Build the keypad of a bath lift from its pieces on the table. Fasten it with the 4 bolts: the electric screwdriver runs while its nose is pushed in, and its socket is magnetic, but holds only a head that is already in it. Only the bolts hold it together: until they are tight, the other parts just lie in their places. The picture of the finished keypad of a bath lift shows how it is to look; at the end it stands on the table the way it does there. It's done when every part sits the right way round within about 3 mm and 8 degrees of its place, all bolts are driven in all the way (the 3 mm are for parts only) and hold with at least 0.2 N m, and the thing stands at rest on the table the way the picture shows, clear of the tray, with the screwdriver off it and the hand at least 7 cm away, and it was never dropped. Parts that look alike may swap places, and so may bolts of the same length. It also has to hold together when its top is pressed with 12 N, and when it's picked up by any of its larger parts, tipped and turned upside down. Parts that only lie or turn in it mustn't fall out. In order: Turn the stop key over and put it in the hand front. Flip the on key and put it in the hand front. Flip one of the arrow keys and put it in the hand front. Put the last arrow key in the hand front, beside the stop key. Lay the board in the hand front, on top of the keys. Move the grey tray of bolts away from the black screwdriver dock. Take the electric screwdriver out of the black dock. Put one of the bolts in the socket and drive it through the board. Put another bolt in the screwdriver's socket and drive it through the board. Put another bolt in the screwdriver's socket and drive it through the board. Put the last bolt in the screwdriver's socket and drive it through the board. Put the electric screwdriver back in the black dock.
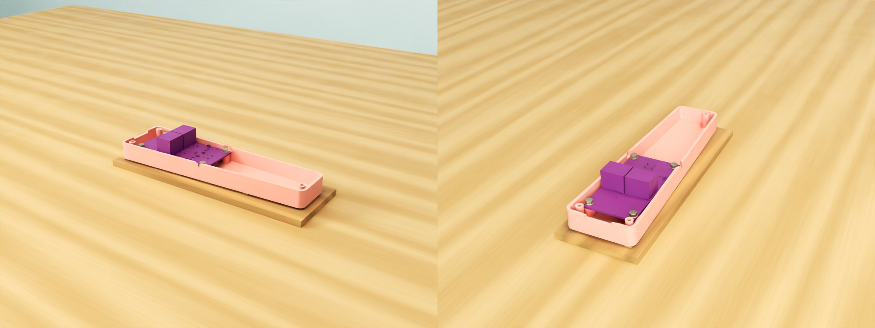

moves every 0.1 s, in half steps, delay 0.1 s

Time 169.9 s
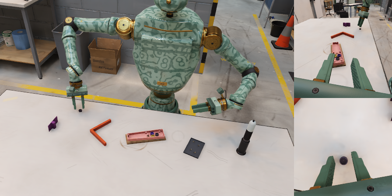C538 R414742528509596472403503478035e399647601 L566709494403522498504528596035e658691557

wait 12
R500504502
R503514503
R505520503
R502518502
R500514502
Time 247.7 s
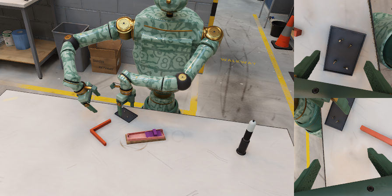C538 R441726520547584529498534406098e402663575 L481738525500600501564499577091e553679513

L502480500
L500494500
hold
hold
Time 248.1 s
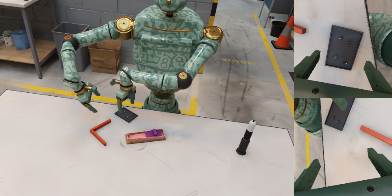C538 R441726520547584529498534406098e402663575 L481736525500600502564499577091e552678513

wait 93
L506494499500500500496
L517488494
L532476487500498500494
L551466479
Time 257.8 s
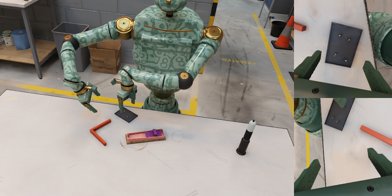C538 R441726520547584529498534406098e402663575 L485733524500600501564499577083e556676510

L567456471500498500497
L579450467500496500500
L585448465502496500496
L586448463502496498500
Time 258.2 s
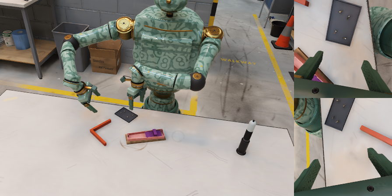C538 R441726520547584529498534406098e402663575 L500723517499600501562500579076e571670499

L586448461502496498496e581464466
L588450461502496498500
L588454463500494498496
L589454465
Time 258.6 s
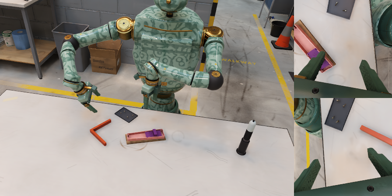C538 R441726520547584529498534406098e402663575 L519713509499600501559499581068e589662493

L589456465502496498496
L590458460502496498500e592472501
L592460460502494498496
L592464460
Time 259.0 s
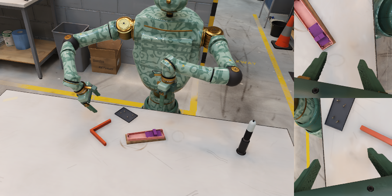C538 R441726520547584529498534406098e402663575 L537704501500600502556499583060e609656493

L594466459500496500496
L594468459500496500500
L594468459500494498500e585484533
L594468459500494498500
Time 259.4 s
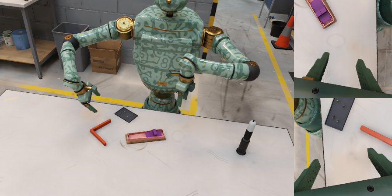C538 R441726520547584529498534406098e402663575 L557697492499600501554499584056e628651498

L596472461
L596476461502496498500
L597480459502494498503
L599482458500494500500
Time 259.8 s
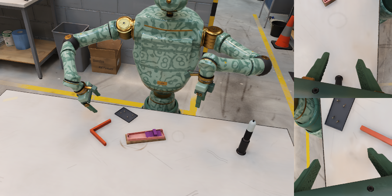C538 R441726520547584529498534406098e402663575 L577692484500600502551498586059e644649508

L600486460500496500495
L599486458500496498500
L597488457500494498500
L597490457
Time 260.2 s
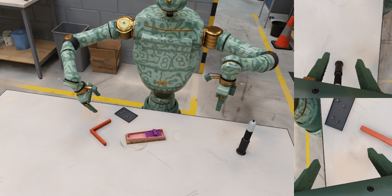C538 R441726520547584529498534406098e402663575 L598689475499600502548498588054e654648517

L599496458500494498500
L596502461
L590506462498494500500
L585508465
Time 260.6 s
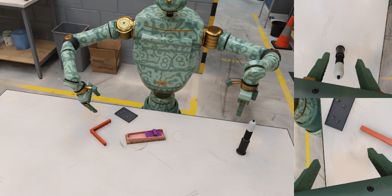C538 R441726520547584529498534406098e402663575 L618689466499600502544498590054e659648523

L570516473500496498500
L549522479
L528526486
L511522494
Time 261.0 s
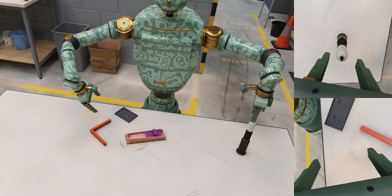C538 R441726520547584529498534406098e402663575 L630694461500600503543498590054e660650525

L504514499
hold
hold
L498500500
hold
